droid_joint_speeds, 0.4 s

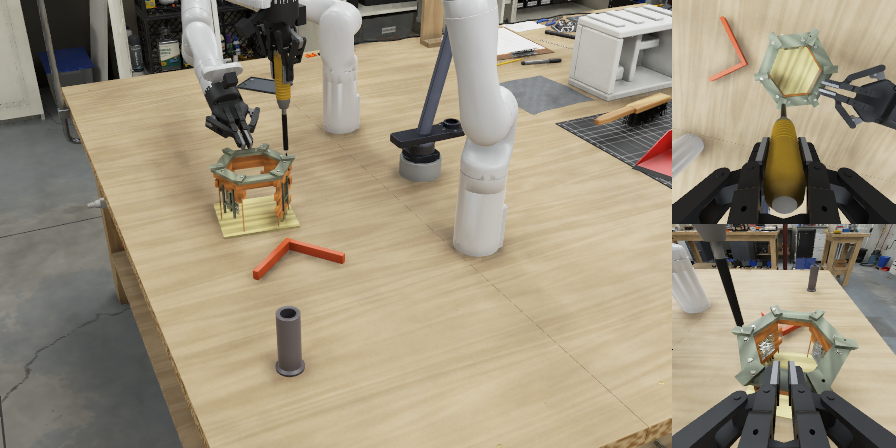R joints -42 76 -72 120 6 16 87, 422 -49 152, -3 91 -42, 100 3 0, 8. L joints 49 15 7 86 -2 80 -59, 359 38 326, -1 0 -100, 28 -96 0, 30. Camera 864 1395 827, -36 -78 -51, -91 42 0

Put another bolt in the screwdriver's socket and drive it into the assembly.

[0.00, 0.00, 0.00, 0.00, 0.00, 0.00, 0.00, 0.89, 0.01, 0.00, 0.00, 0.01, 0.00, -0.01, -0.01, 1.00]
